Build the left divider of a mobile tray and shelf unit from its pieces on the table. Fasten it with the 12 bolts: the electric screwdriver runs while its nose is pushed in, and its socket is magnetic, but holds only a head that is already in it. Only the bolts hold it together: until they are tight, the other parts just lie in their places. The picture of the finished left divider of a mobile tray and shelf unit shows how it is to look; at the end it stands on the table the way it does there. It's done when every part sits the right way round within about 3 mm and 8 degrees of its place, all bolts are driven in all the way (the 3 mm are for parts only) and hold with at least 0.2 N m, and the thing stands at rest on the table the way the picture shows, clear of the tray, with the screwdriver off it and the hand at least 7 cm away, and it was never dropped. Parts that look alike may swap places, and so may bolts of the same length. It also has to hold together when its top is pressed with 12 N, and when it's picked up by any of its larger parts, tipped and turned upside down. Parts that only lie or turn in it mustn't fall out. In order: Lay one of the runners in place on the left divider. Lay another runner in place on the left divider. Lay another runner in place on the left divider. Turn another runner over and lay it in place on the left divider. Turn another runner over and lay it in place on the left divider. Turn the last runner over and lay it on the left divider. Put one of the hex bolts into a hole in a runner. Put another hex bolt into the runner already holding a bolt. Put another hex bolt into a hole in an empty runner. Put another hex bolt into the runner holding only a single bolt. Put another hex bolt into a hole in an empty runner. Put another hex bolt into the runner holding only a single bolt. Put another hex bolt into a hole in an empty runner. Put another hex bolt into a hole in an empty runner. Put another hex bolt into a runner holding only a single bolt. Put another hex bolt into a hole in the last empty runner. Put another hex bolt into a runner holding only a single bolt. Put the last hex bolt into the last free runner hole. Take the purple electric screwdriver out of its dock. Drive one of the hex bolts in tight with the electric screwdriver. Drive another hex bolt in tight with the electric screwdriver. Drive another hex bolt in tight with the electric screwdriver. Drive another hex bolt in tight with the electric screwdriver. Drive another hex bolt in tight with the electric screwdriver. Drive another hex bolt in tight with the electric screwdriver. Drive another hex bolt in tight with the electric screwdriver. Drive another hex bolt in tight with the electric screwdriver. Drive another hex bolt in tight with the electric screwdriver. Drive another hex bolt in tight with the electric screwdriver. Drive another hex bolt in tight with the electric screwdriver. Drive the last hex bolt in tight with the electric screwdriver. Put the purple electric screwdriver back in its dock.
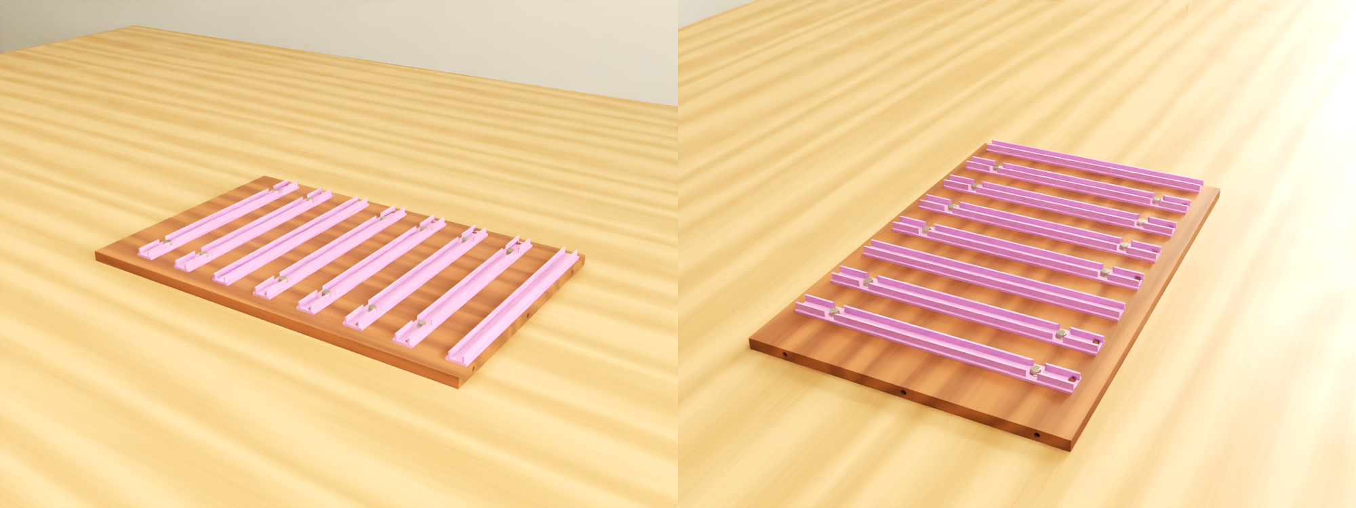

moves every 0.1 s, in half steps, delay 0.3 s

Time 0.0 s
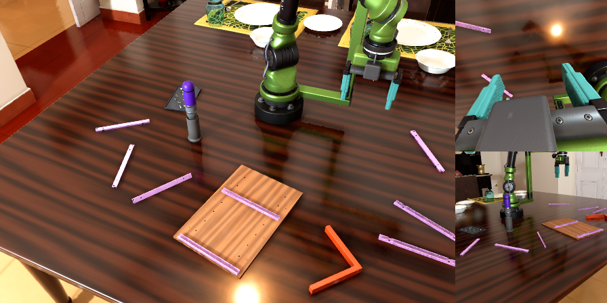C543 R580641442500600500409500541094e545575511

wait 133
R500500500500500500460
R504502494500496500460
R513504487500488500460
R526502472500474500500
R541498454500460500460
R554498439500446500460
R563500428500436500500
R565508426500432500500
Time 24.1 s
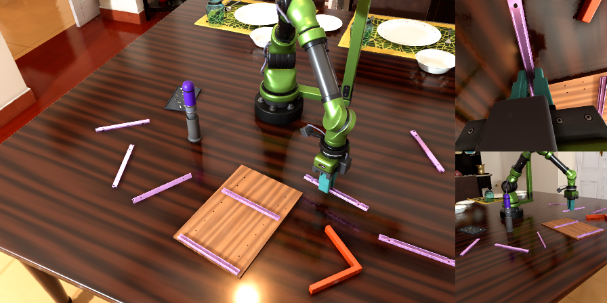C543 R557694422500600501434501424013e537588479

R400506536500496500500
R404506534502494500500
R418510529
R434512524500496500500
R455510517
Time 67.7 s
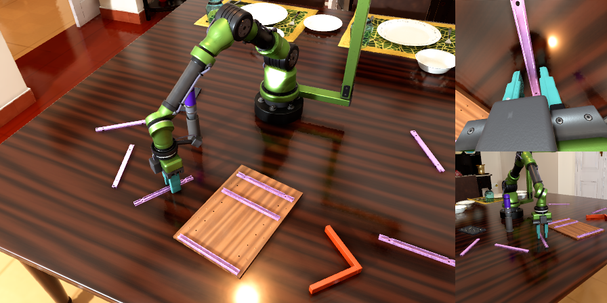C543 R454705436501600500447500585029e502602477

hold
hold
R502502500500500500494
R502502500500500500494
R500502502500500500494
R500502502500500500494
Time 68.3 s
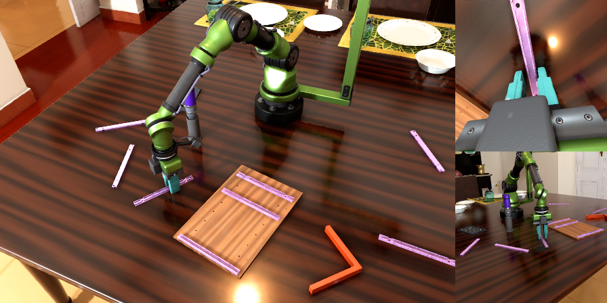C543 R454706436500600500447500585023e501603477

R500502502500500500495
hold
R500502500500500500495
hold
hold
hold
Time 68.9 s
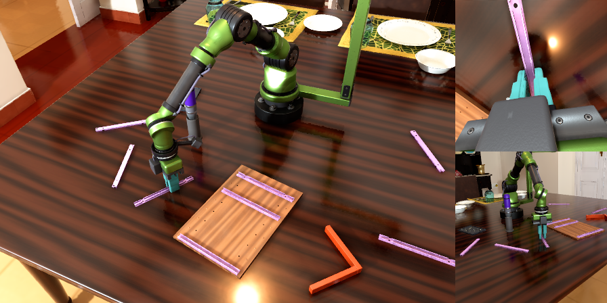C543 R454706436500600500447500585013e502602477

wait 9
R500500500
R500496500
R504486498500502500500
R509470491500508500500
R521460481500516500500
R542458467500526500500
R563464454500538500500
R578474441500550500500
R586484433500558500500
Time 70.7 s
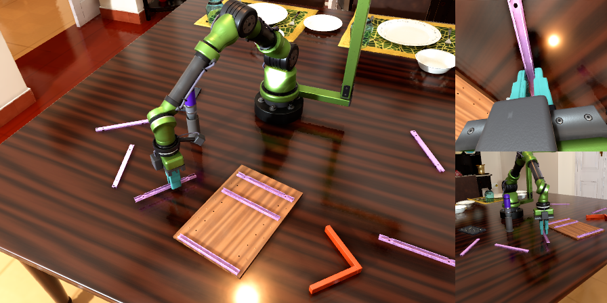C543 R457699433500600500454500589013e504600477

R590490432500560500500
R590496432500562500500
R592502432500562500500
R590508433500562500500
R582516437498558500500
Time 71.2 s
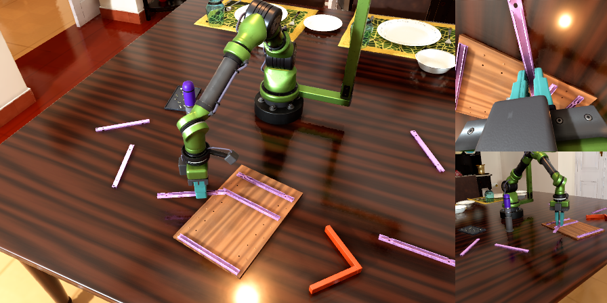C543 R479694417500600500501500600013e519598471

R570524444498552500500
R551530457500540500500
R532528472500526500500
R515522485
R504514492498504500500
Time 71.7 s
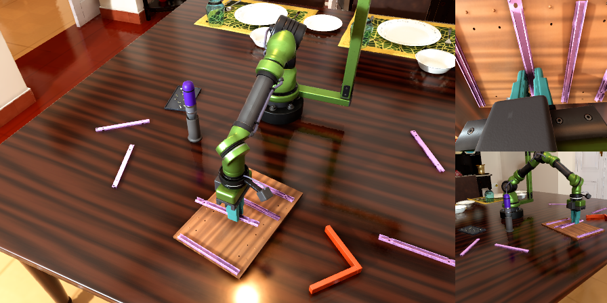C543 R500698401500600501551500586013e533605463

hold
R500502500
hold
hold
hold
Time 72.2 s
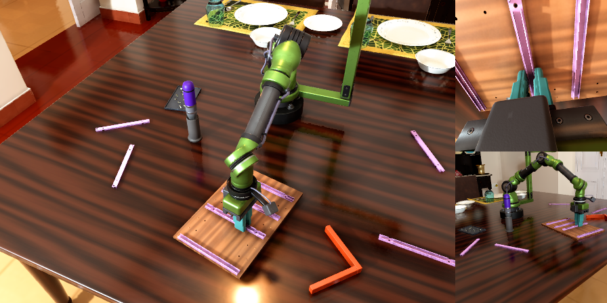C543 R503702398500600500558500582013e535609459

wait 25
R500502498500502500500
R498504498
R498506500
R498506500
R500506500
R502504500
R502504500
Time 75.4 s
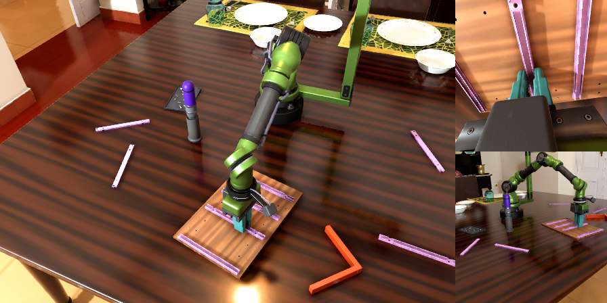C543 R503703398500600500559500581013e535610459

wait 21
R502502500500500502515
R502502500500500502508
hold
hold
R500502500
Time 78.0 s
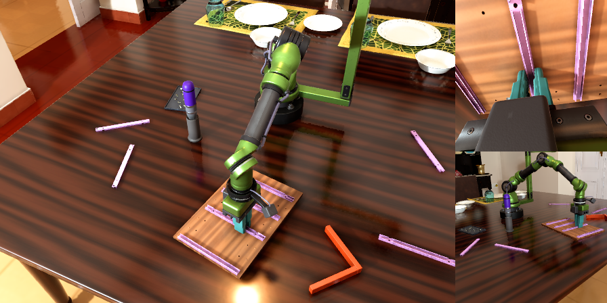C543 R503704398499600500559500581013e535610459

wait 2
R500496500
R498490500500500500509
R498482500
R498478502
R500484500
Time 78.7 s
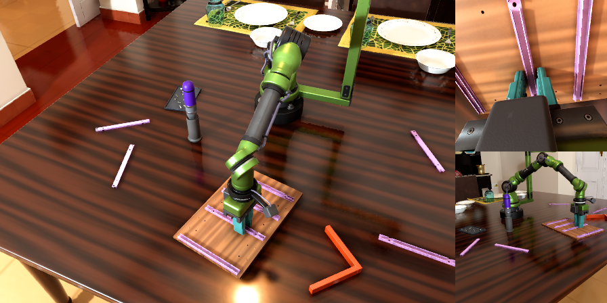C543 R503703398499600500559500581021e536610459

hold
hold
hold
hold
hold
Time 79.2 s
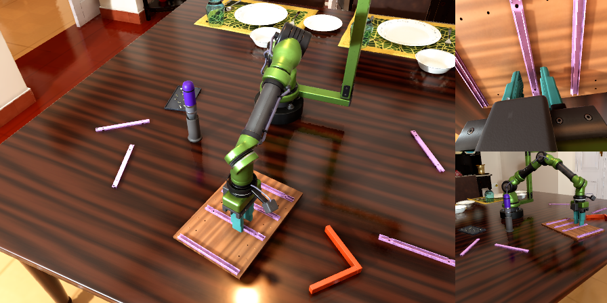C543 R503700398499600500559501581030e536608460

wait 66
R500498500
R502494498500496500500
R508490497500490500504
R520482493502476500500
R535476488502460502500
R549474485502444502500
R559474482502434502500
R569478480500428502500
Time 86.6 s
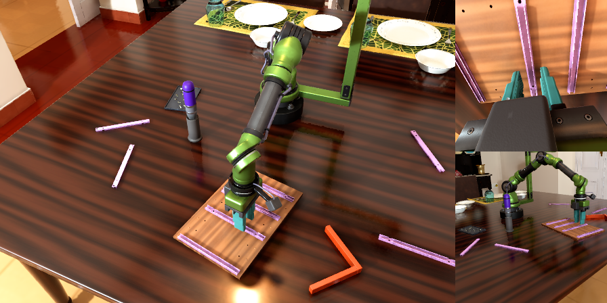C543 R505698397499600500551500586032e536608460

R575484481500424504500
R575488481500422504500
R573492481500424504500
R573496483500424502500
R577500483498424502500
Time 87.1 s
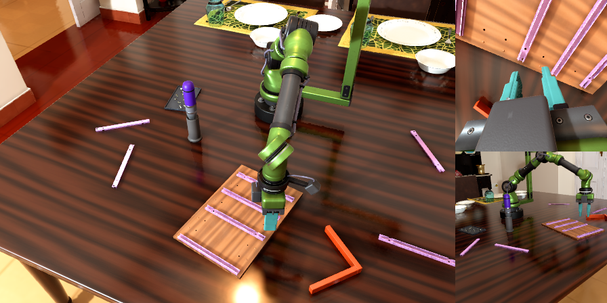C543 R521692392496600500493500600034e541605463

R577500485498424502500
R577500487498424502500
R579498487496424502500
R579498487496424502500
R579496489496424502500
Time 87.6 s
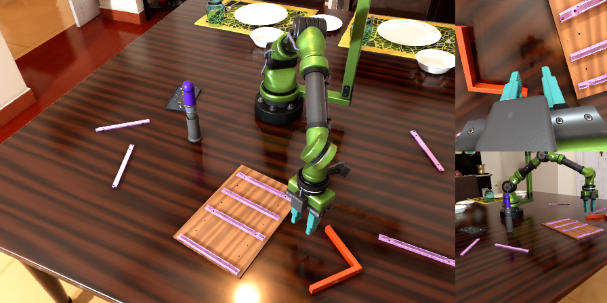C543 R541690388495600495430500571034e546605463

R581498489498424502500
R583498487496424500500
R581502489496424500500
R579504493496422500500
R578506497498422498500
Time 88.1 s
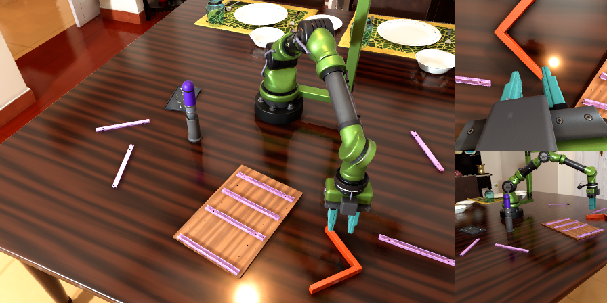C543 R562690385499599490400500508034e550606462

R578508499498424498500
R578510501496426498500
R570508500496434498500
R556508498498446498500
R540506499500462498500
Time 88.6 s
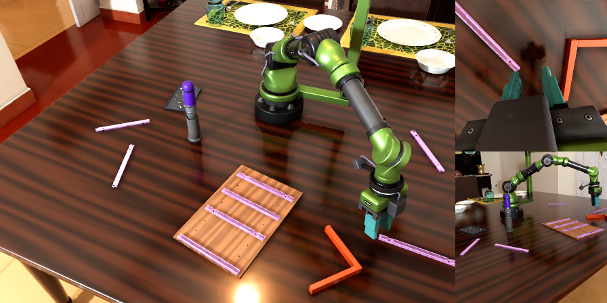C543 R583691383508599490419500441034e553613459

R524504499500476498500
R512502499498488498500
hold
R500500500500500500500
hold
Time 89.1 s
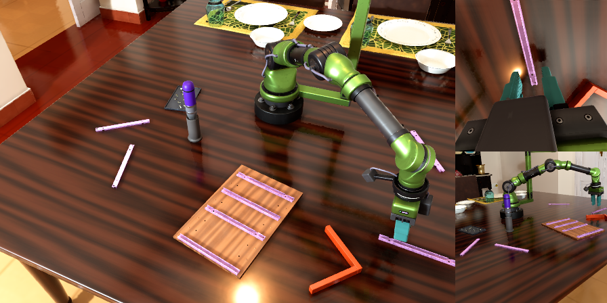C543 R596693383513599493451500413034e557620456

hold
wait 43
R502504498500500500494
R506512496
R510522495
R514536495
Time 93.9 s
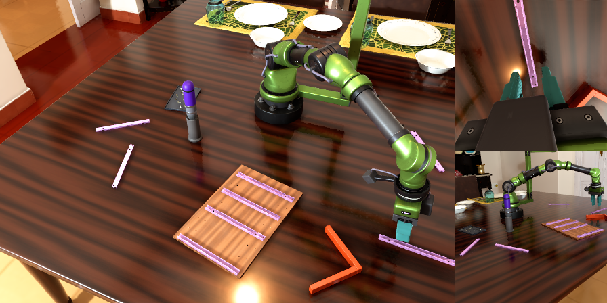C543 R597693383514599493453500411034e557620456

R516544495
R516542495
R510532497
R504520498
R500512498500500500503
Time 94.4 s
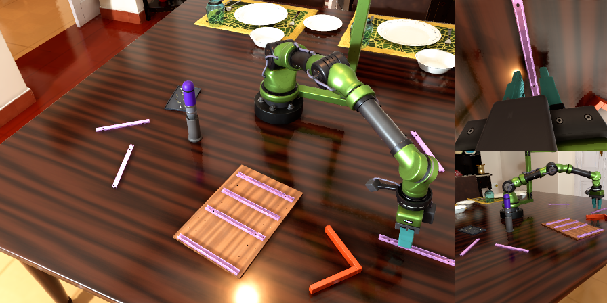C543 R600700382514599493453500411028e560626454

hold
hold
R500502500500500500495
hold
R500502500500500500494
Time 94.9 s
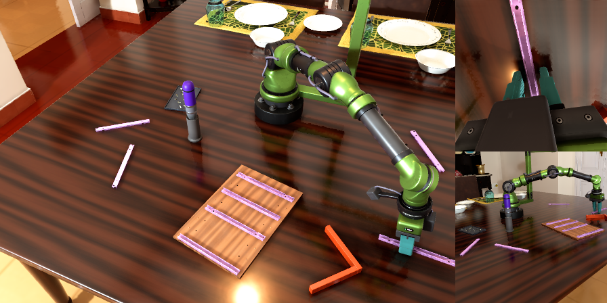C543 R602705381514599493453500412031e561630453

R502502500500498500494
hold
R502502502500500500494
hold
R500502500500500500495
